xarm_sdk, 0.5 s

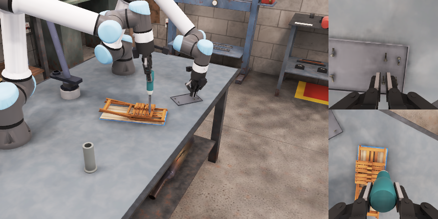R 497 -29 247, 12 7 -99, 43 -90 -1, 34. L 591 289 42, -17 11 -98, 55 84 0, 8. Camera 1077 -1069 772, -38 78 -51, 89 45 3
right.set_servo_cartesian([497.5, -29.3, 247.2, -179.5, -8.2, 25.4])
right.set_gripper_position(336)
left.set_servo_cartesian([591.4, 288.9, 41.7, -180.0, -11.8, 146.8])
left.set_gripper_position(80)

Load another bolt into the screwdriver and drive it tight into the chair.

right.set_servo_cartesian([497.2, -29.0, 248.0, -179.6, -8.2, 25.4])
right.set_gripper_position(0)
left.set_servo_cartesian([591.2, 289.0, 29.4, -180.0, -11.8, 146.8])
left.set_gripper_position(90)
